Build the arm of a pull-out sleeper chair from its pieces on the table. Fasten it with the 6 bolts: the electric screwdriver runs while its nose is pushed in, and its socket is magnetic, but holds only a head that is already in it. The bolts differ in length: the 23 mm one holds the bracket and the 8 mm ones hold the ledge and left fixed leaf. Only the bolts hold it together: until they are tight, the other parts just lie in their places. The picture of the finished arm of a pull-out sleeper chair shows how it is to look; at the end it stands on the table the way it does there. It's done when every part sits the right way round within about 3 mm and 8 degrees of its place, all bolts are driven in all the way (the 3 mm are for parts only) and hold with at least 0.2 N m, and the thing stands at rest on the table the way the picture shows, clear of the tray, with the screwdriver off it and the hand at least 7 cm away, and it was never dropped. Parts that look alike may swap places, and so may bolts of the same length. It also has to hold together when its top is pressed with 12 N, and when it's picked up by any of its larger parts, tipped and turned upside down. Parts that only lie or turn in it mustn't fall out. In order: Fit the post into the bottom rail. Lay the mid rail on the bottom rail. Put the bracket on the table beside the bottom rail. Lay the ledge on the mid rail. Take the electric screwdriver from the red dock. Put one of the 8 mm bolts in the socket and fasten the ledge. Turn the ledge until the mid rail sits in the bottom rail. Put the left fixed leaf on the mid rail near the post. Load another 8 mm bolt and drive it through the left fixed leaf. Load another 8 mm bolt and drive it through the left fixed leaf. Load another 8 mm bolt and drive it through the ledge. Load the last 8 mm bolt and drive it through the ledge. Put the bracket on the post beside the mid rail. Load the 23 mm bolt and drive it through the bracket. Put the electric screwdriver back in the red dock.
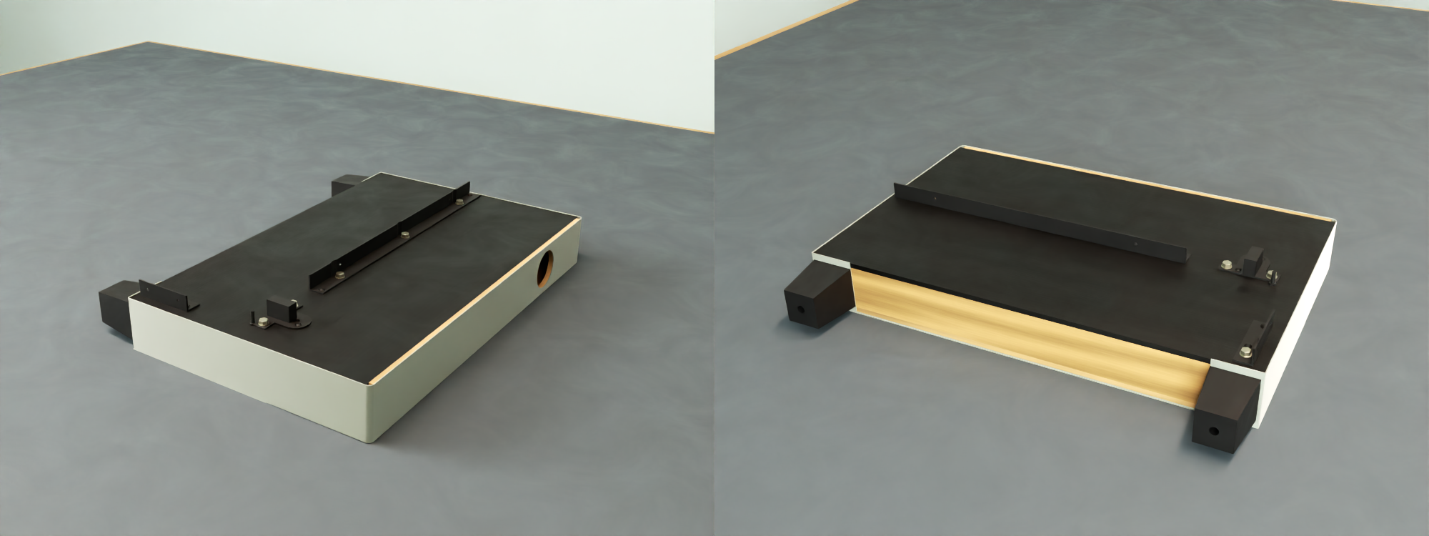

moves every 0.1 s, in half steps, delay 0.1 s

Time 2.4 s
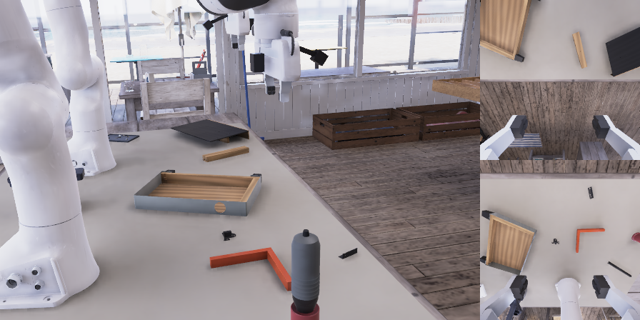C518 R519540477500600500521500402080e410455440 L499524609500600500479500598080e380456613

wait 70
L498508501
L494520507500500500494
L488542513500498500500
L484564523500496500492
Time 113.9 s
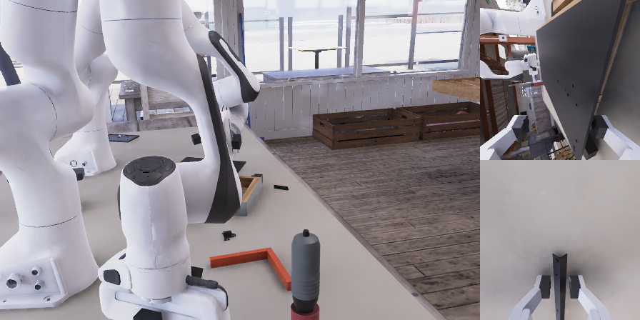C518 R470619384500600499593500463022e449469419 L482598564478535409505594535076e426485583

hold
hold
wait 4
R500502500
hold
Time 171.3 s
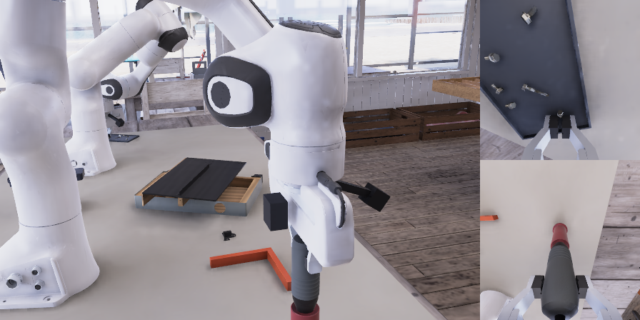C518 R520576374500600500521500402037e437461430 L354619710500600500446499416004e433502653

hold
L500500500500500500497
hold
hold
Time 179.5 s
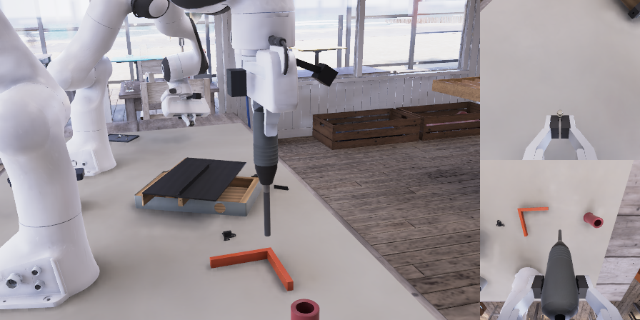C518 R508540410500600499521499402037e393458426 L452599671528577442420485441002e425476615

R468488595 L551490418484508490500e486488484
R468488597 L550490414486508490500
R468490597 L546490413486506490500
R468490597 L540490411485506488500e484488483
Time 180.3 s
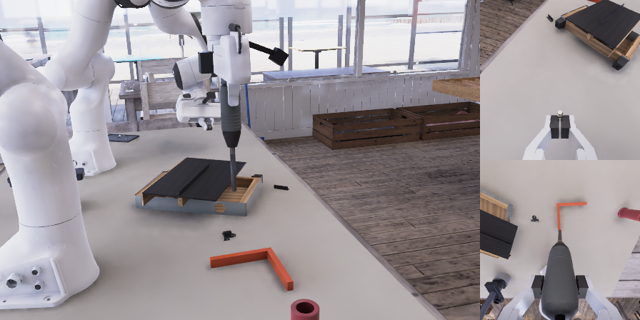C518 R496536447500600499521499402037e379462425 L471595637530559426413486453002e418471609

R469488599 L517488407486506490500e486492484
R469488599 L513488406486506490500
R468490597 L507486403486508490500
R468488597 L501486403486508492500
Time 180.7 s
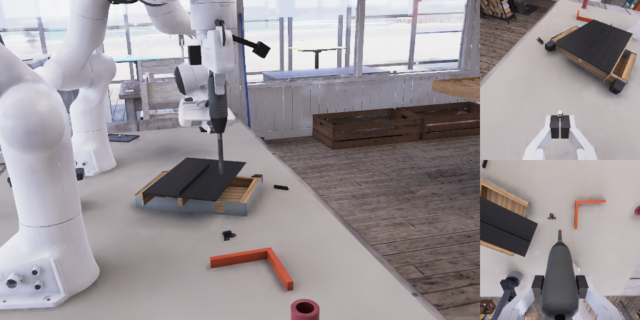C518 R489535468500600499521499402037e379462424 L475593617530550419410488459002e415469606

R470488597 L497488404486508492500
R469488599 L492490405484508490500e491498479
R467490601 L489490404484506490500
R467488601 L485490403486506490500
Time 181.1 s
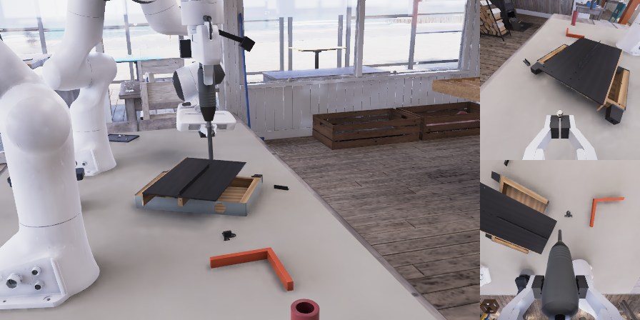C518 R481532490500600499521499402037e381461426 L475590593528537412406491466002e412467603

R469488601 L478488403486508490500
R469490599 L476488405486508490500
R469490599 L472488403486508492500
R469490599 L472488403486508492500e489502472
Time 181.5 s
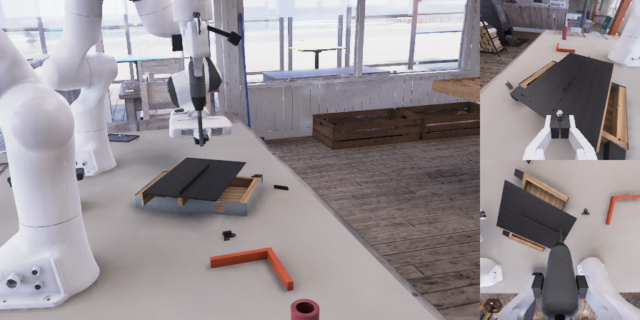C518 R475531508500600499521499402037e387458430 L472588575526528408404494471002e409467599

R467490599 L472488405486506490500
R468490597 L472490410488506491500
R469490593 L476492421488506493500
R474496582 L483494441491504495500
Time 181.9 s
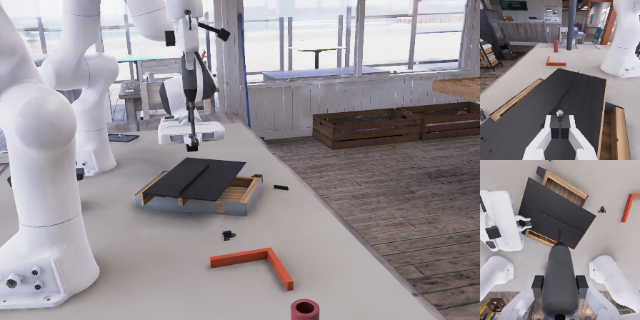C518 R467529531500600499521499402037e395456438 L465585553523515404403499477002e407467594

R482506561 L490496466495502497500
R491516535 L495498486
R496520514
R501516504
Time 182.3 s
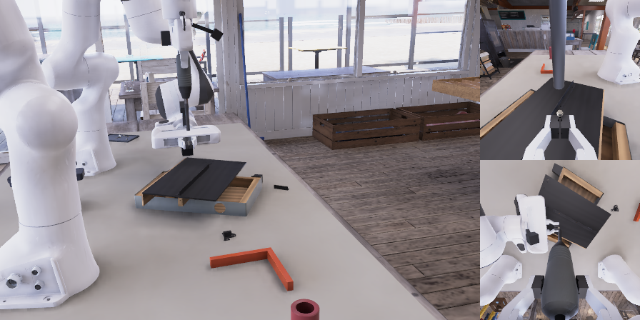C518 R463529544500600499521499402037e401456444 L463584544521511403402500479002e407468591

R502510501
R502504501
hold
hold
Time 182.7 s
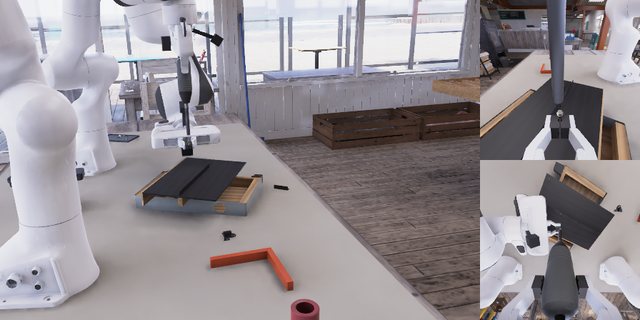C518 R463533545500600500521500402037e402456444 L463584544521511403402500479002e407468591

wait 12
R498500499
R497504497
R497506497
R499508498
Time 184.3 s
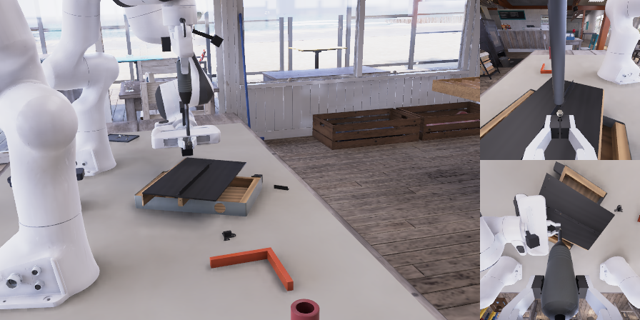C518 R463533544500600500521500402037e401456444 L463584544521511403402500479002e407468591

R500510500
R500510500
R500508500 L500498500
R500504500
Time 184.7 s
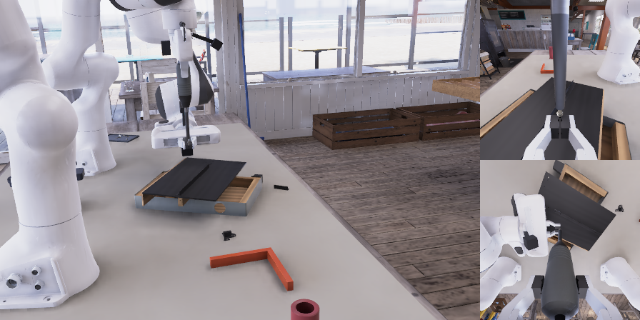C518 R463536544500600500521500402037e402456445 L463584544521511403402500479002e407468591

R500504500
R500504500
R500504500
R500502500 L500500500
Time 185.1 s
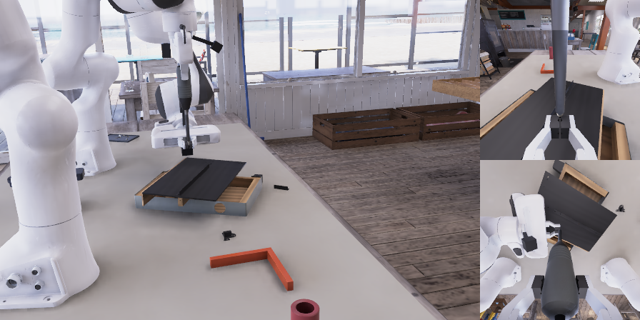C518 R463537544500600500521500402037e402456445 L463584544521511403402500479002e407467591

R500504500
hold
R501504498
hold
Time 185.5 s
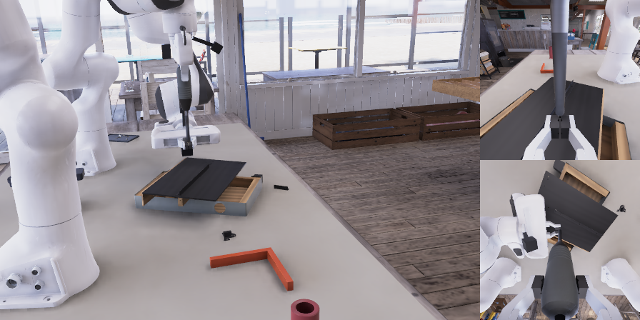C518 R463538544500600500521501402037e402456445 L463585544521511403402500479002e407468591

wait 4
R500504500
R500506500
R500508500
R501510498
R501510498
R501510498
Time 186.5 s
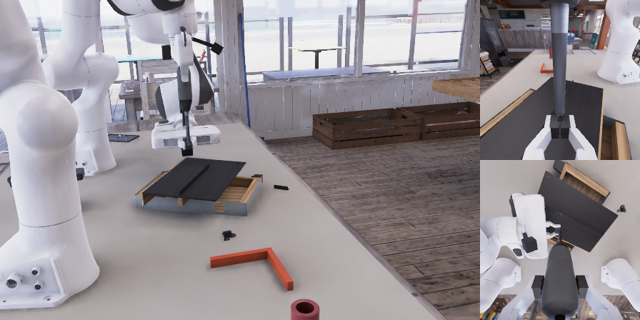C518 R463538544500600500521500402037e402456445 L463585544521511403402500479002e407468591

hold
hold
R498504499500496500500
R498500499500488500500
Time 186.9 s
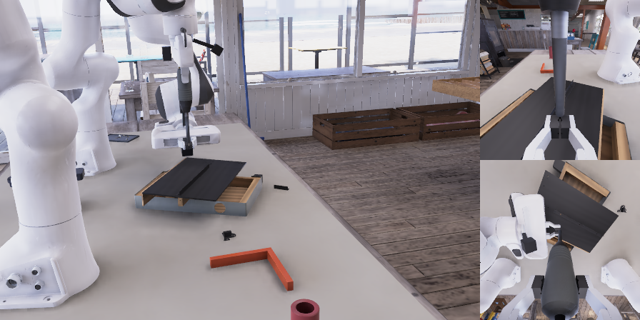C518 R463539544499600500522500402037e402456445 L463585544521511403402500479002e407468591

R500498500500484500500
R500498500500482500500 L500498500500500500506
R500500500500486500500 L500498500500500500506
hold
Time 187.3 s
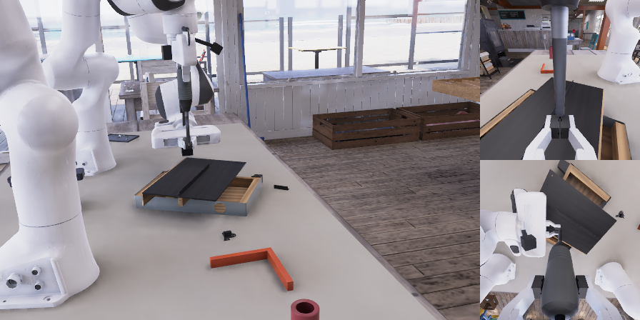C518 R463538544500600500532500405037e403456445 L463584544521511403402500479002e407468591

R500500500500498500500
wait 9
R500498500
L500500500500500500514
L500500500500500500506
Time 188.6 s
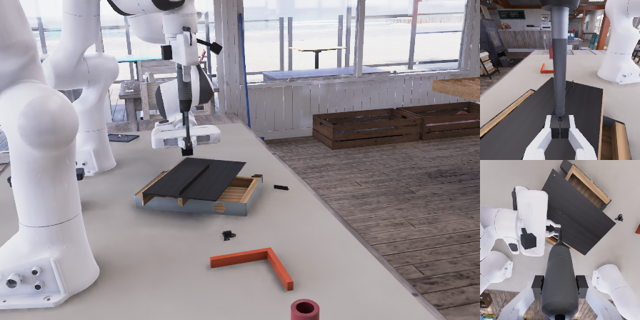C518 R463538544500600500535500406037e403456445 L463584544521511403402500479002e407468591

R500496500
R500494500 L500500500500500500497
R500490500
R500488500 L499502502500500500497
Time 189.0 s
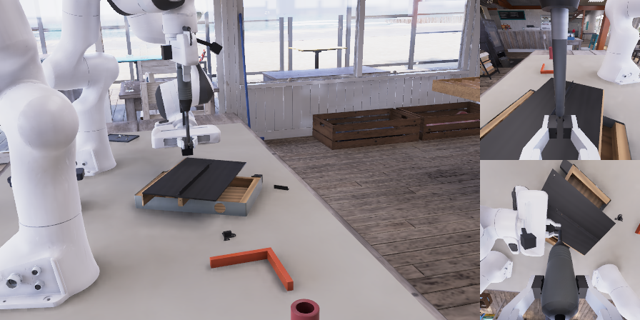C518 R463538544500600500535500406037e402456445 L463584544521510403402500479007e407467591

R499484502 L499502502500500500497
R500484500
R500482500 L500502500500500500506
R500482500
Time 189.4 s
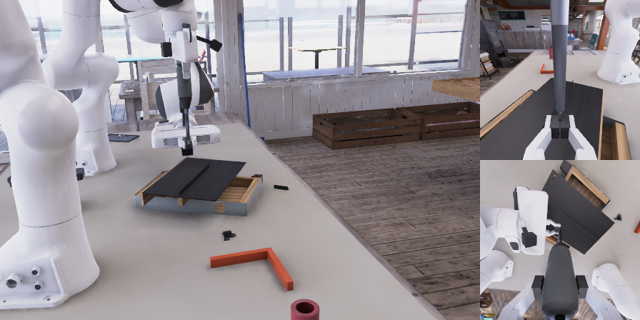C518 R463536544500600500535500406037e402456444 L463584544521510403402500479002e407468591

R499488502
hold
hold
L500500500500500500497
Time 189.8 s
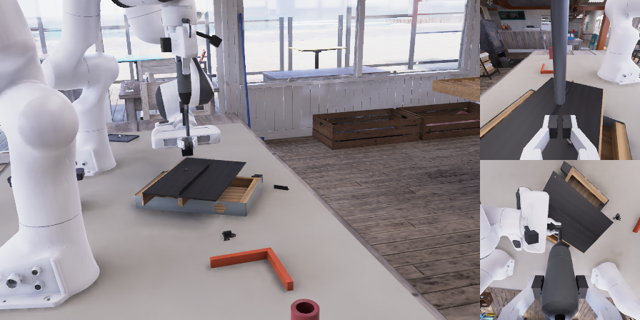C518 R463534544500600500535500406037e402456444 L463584544521510403402500479006e407468591

hold
hold
hold
hold
